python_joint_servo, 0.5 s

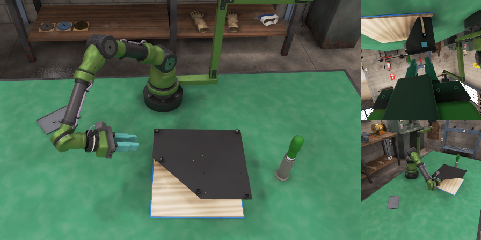R joints 52 50 23 79 -18 129 -3, 364 -112 155, -21 90 -38, -98 -22 1, 23. Camera 1041 -30 1005, -67 7 -74, 8 100 3
arm.servo_j([0.901, 0.873, 0.405, 1.387, -0.320, 2.260, -0.056])
arm.gripper.move(0.023)

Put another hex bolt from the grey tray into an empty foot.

arm.servo_j([0.922, 0.454, 0.088, 1.800, 0.024, 1.543, 0.326])
